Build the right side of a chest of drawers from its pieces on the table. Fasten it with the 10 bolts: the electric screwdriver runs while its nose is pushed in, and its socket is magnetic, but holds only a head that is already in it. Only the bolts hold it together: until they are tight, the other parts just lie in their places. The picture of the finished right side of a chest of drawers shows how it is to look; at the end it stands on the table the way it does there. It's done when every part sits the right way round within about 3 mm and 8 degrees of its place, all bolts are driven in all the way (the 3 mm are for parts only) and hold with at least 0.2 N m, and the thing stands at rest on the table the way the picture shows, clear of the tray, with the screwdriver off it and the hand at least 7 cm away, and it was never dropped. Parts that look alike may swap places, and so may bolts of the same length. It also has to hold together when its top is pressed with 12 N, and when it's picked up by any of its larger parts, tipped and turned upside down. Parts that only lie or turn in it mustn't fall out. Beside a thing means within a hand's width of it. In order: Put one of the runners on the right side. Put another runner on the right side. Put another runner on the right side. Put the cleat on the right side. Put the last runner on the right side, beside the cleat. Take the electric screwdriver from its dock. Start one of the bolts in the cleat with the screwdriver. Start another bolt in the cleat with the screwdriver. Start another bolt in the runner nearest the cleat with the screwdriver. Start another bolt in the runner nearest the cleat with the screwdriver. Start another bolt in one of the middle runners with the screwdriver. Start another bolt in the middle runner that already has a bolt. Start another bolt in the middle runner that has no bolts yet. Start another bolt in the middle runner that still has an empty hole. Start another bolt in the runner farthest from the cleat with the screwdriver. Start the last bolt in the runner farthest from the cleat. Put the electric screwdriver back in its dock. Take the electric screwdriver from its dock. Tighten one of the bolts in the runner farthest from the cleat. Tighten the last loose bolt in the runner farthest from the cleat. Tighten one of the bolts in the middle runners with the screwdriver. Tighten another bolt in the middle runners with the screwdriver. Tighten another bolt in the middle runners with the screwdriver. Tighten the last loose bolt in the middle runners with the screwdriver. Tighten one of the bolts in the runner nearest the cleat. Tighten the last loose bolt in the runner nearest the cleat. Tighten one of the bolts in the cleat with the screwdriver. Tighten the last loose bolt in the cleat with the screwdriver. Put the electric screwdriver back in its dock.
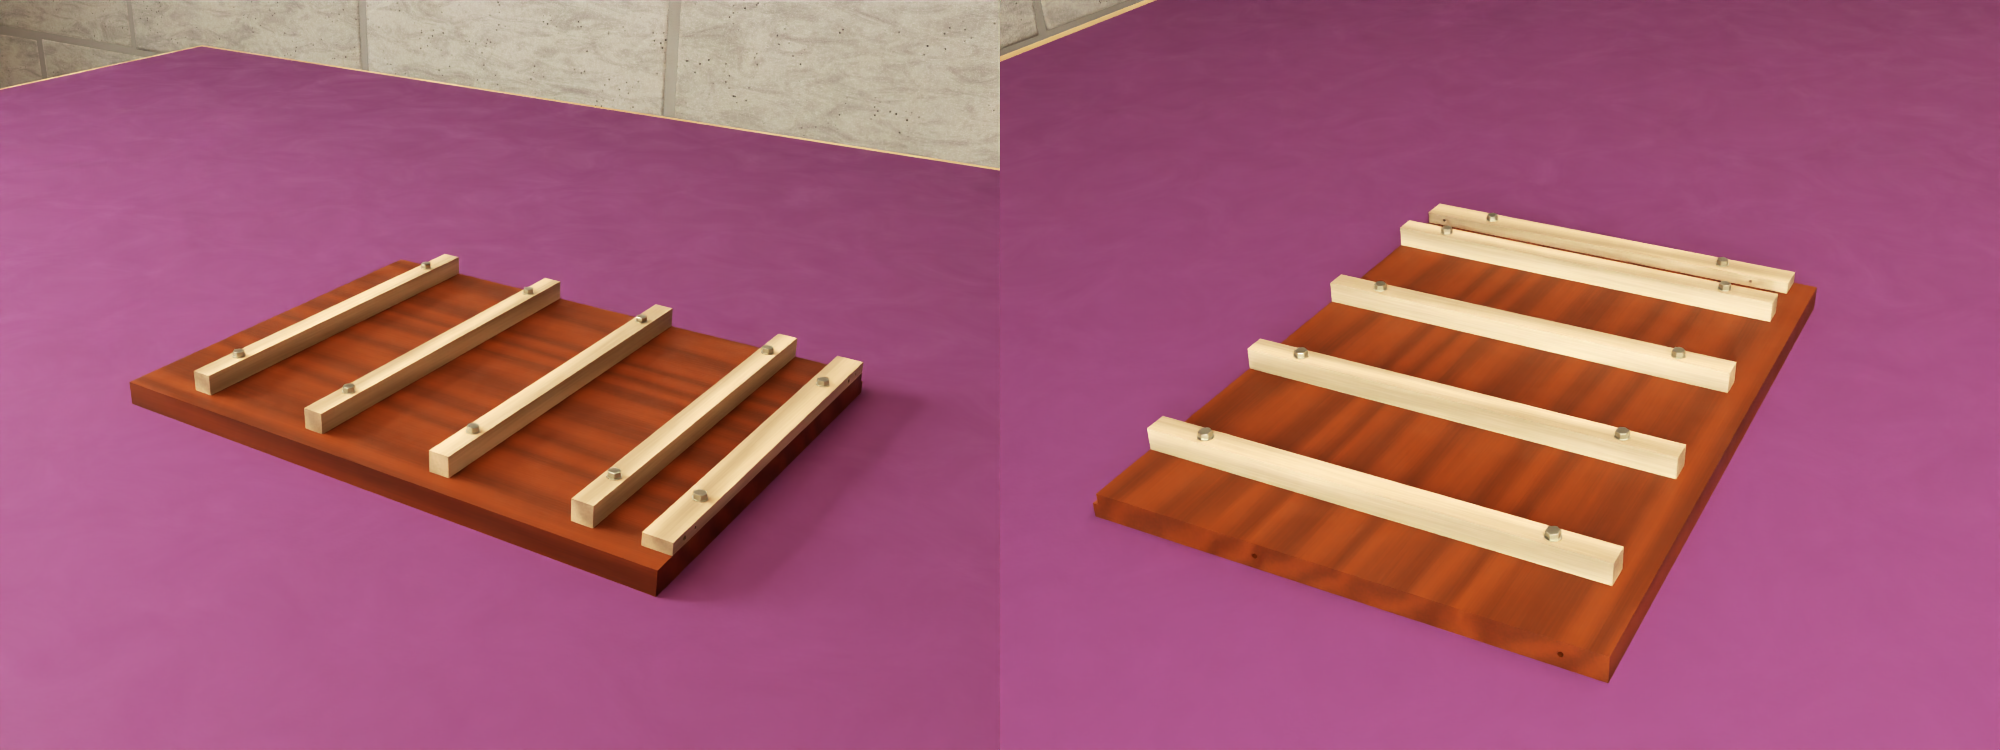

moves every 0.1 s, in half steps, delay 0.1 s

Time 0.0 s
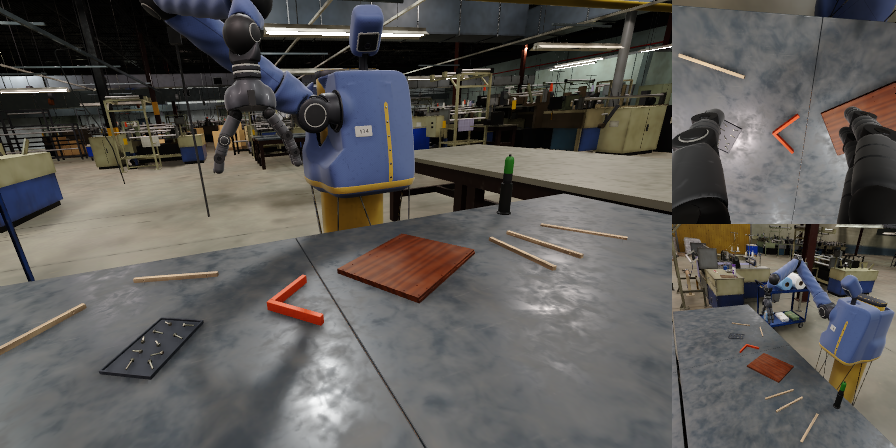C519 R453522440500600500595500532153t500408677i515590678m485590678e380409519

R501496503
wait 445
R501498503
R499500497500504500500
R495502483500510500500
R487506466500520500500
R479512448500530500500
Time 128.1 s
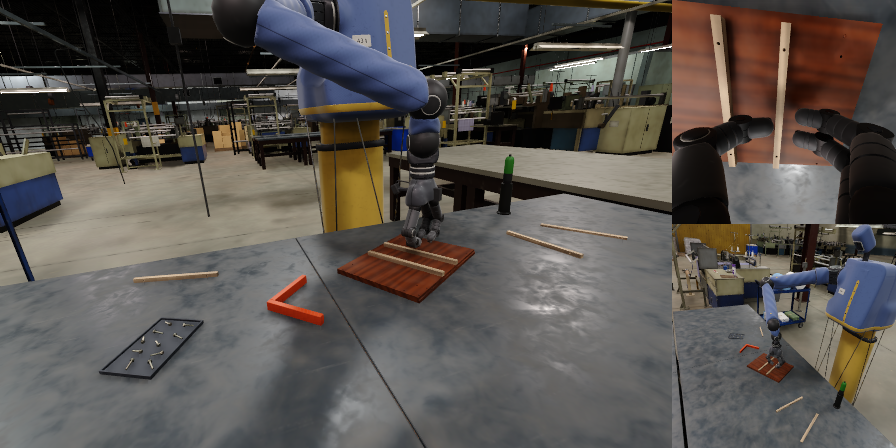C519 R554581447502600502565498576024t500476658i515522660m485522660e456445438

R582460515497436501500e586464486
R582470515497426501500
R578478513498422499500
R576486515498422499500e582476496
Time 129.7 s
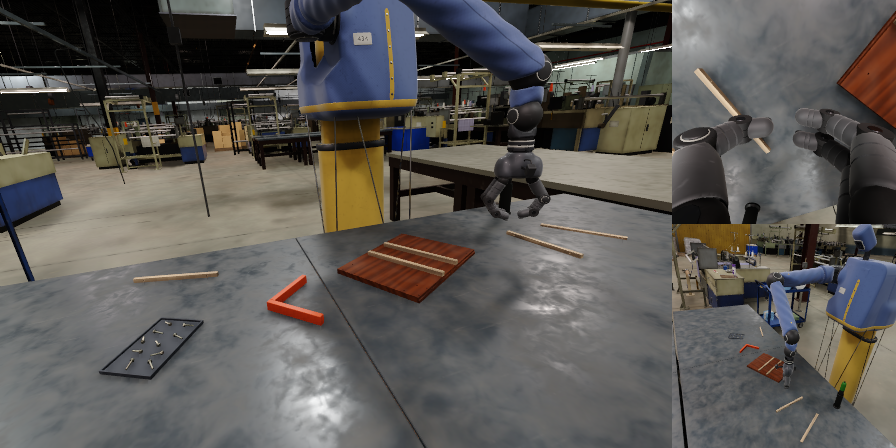C519 R620572457500600500400500506024t500476658i515522660m485522660e534423446

R578524513498432499500
R576532513498448499500e565546536
R562540512498466499500e538578529
R540548508500482500500e522580523
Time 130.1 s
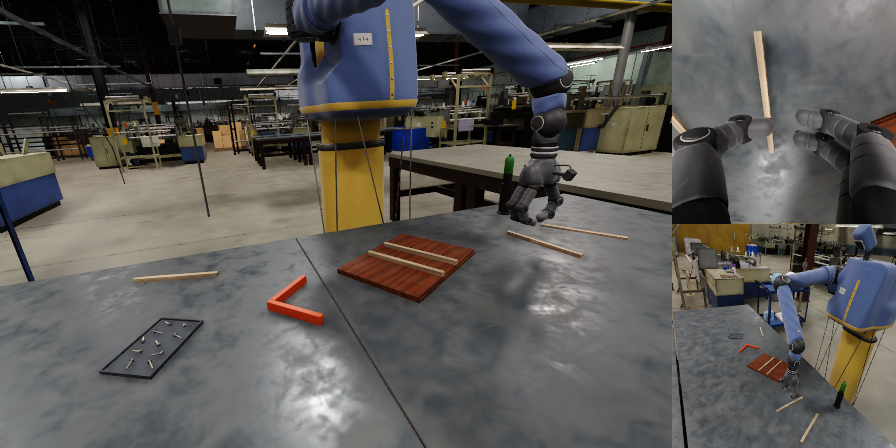C519 R634577459500600500406500466024t500476658i515522660m485522660e547426453

R523544502
R509544503
R504528501499500497500
R501520503e496532505
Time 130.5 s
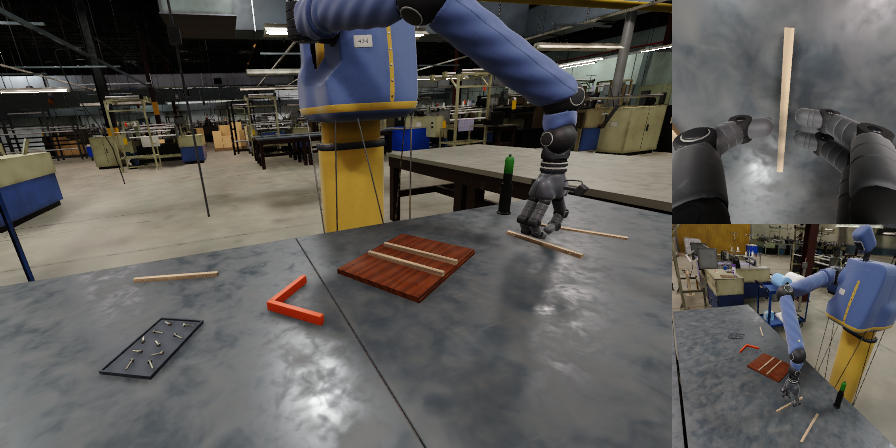C519 R640588459500600501409500458024t500476658i515522660m485522660e551439457

R499512502498500499500
hold
hold
hold
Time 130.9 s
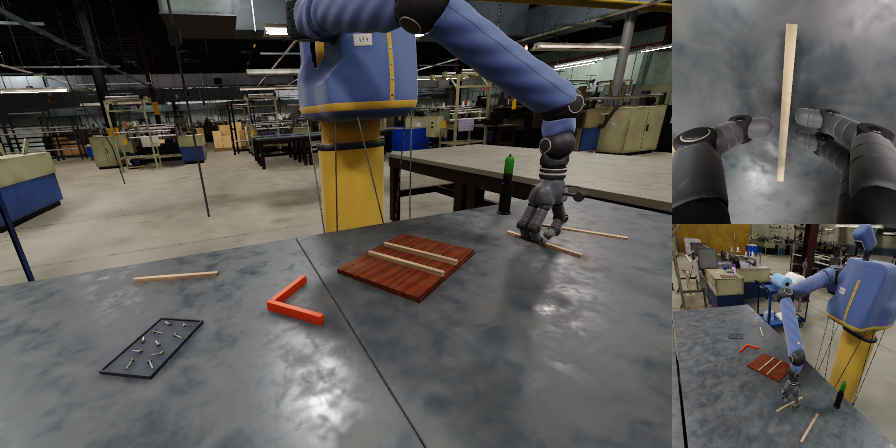C519 R640590459500600500409500458024t500476658i515522660m485522660e551442458

hold
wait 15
R503502503
R505506504
R502508505
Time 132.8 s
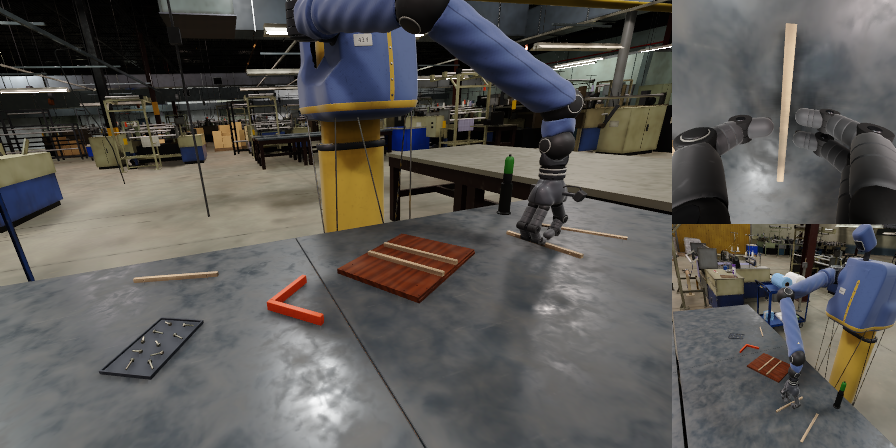C519 R641591460500600500409501458024t500476658i515522660m485522660e551442458

R501508503
R499506502
R499502502
R499500502
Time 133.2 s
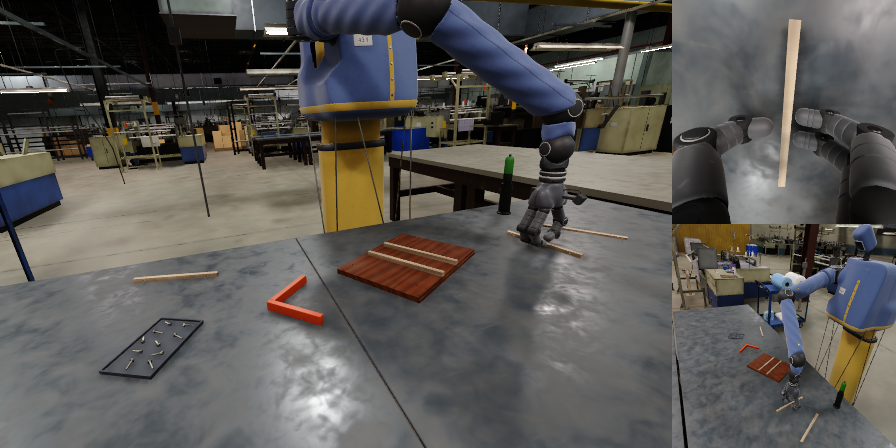C519 R641593460500600500409500458024t500476658i515522660m485522660e552444459

R499502502
hold
R501500503
R501500503
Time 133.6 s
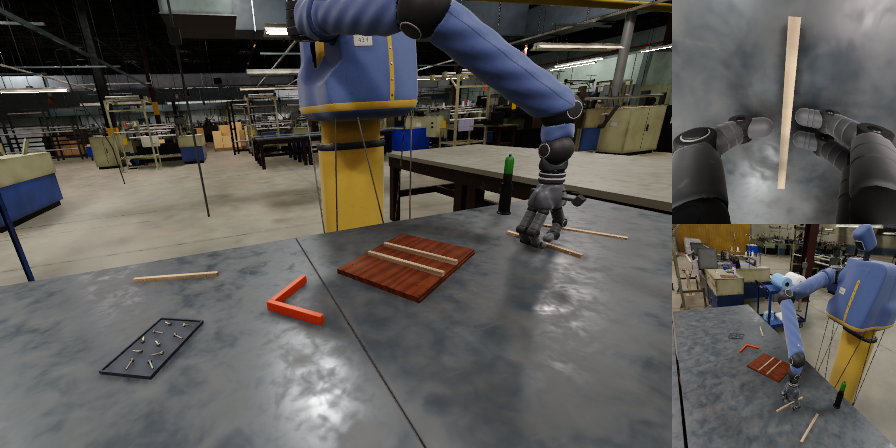C519 R641594460500600500409501458024t500476658i515522660m485522660e552444459

hold
R499498502
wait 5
Ri500501500
hold
R504498501
R508496503e502516505
R511496506
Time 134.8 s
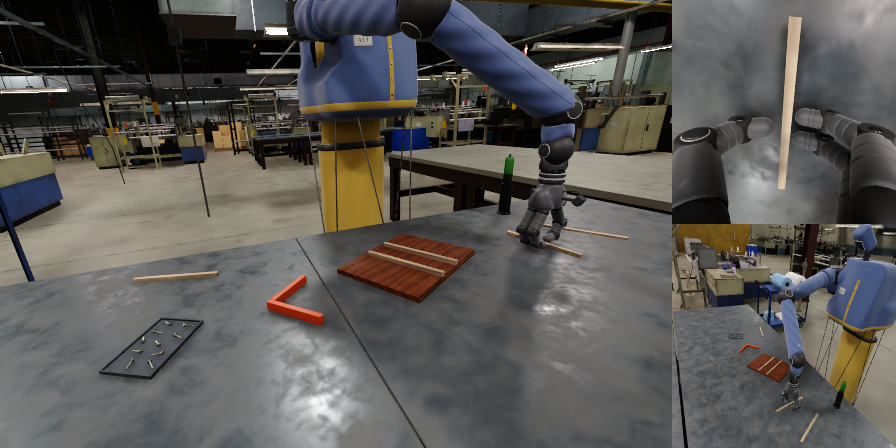C519 R641594460500600500409500458024t500476658i515523660m485522660e552445459

R512496509e500522506
R512492509
R510492508
R511492506
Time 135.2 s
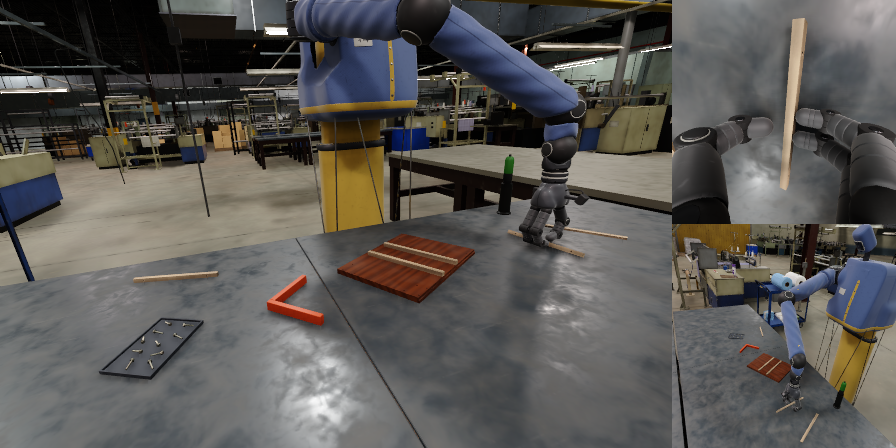C519 R644593461501600500409501458024t500476658i515523660m485522660e552447460

R510496508
R509496505
hold
Ri500499500
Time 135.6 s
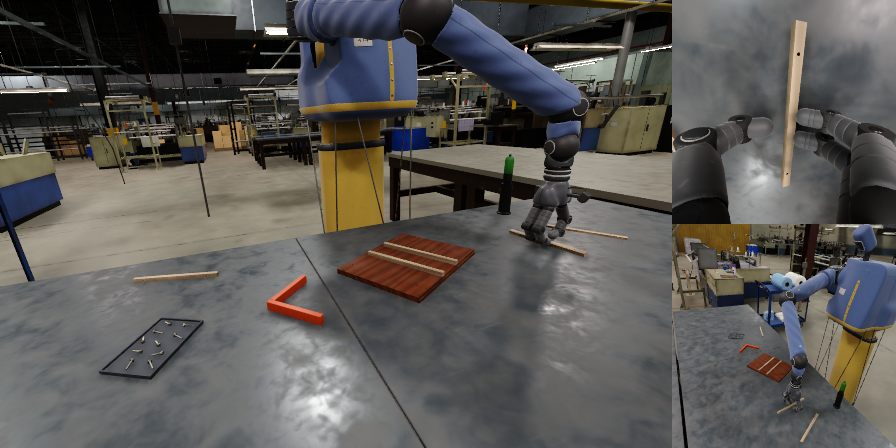C519 R645592462500600500409500458025t500476658i515523660m485523660e554447461

hold
hold
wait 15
R499500502
R496504501
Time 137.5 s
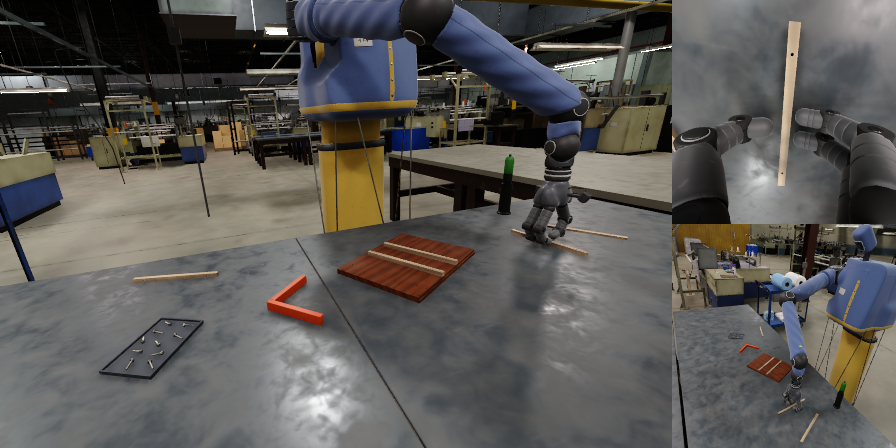C519 R646592462500600500409500458024t500476658i515522660m485523660e554447461

R496508501
R496510501
R497508501
Rt500503501i500497501m500497501
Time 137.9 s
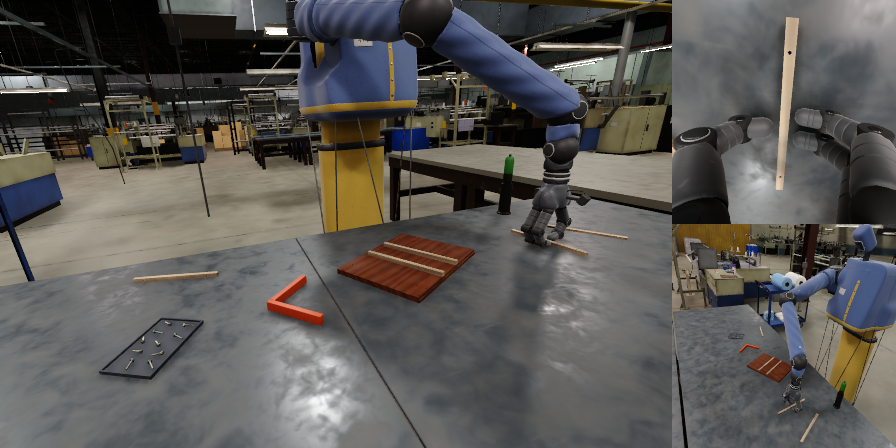C519 R645594462500600500409501458024t500476658i515522659m485522659e554448461

Rt500505501i500496501m500496501
Rm500496501
Rt500504500i500495500m500495500
Rt500503500i500495500m500495500
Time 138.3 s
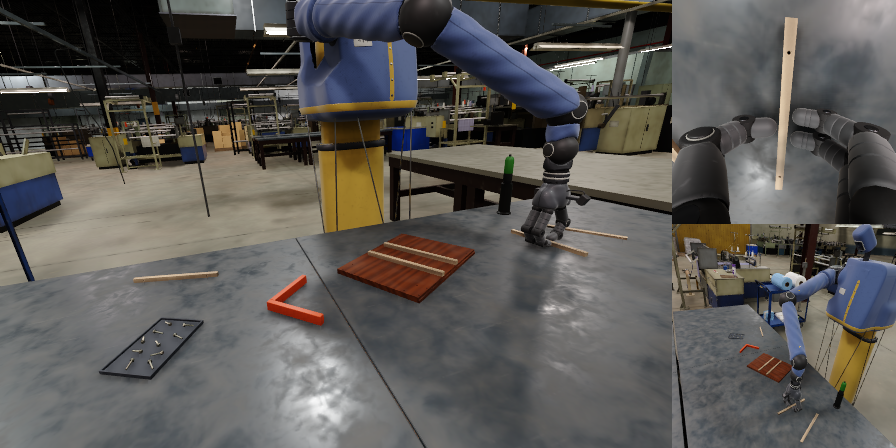C519 R645594461500600500409500458015t500480658i515518660m485518660e554448461

Rt500503500
Rt500503501i500497501m500497501
Rt500500501i500501501m500501501
Rt500503498i500497499m500497499
